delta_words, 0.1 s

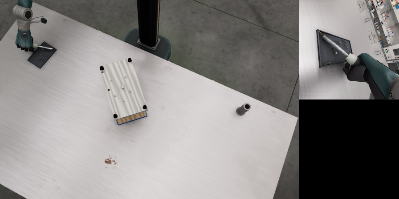R -696 1304 724, -35 94 -6, 15 -1 -99, 0, tips 35 64 102, 20 38 68, 5 37 68, -10 32 63, -22 31 61. Base. Camera 1310, 1 95 31, 100 -1 0

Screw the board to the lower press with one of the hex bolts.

R right 2 up 1 near 8 tipnear 7 ccw 4 tipleft 1t499502499i501506488m500507489r499509491l500509489 B500500500
